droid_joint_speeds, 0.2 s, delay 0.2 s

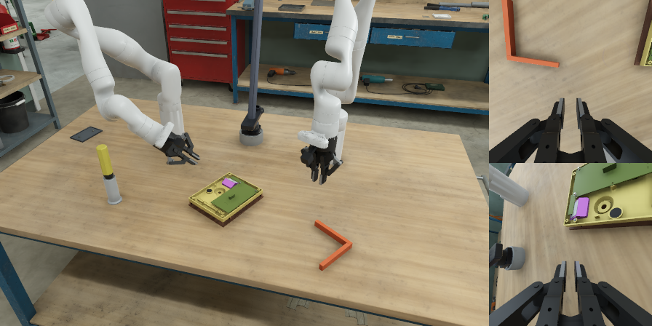R joints -29 49 -41 122 -20 37 76, 324 -132 92, -32 64 -70, 79 -23 -57, 12. L joints -7 18 -12 120 6 42 17, 401 312 150, 2 0 -100, -44 -90 -1, 18. Camera 1350 345 812, -80 -22 -55, -26 96 -1

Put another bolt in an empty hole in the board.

[-0.16, -0.42, 0.47, 0.22, 0.06, 0.12, -0.49, 0.86, 0.00, 0.00, 0.00, 0.00, 0.00, 0.00, 0.00, 0.79]
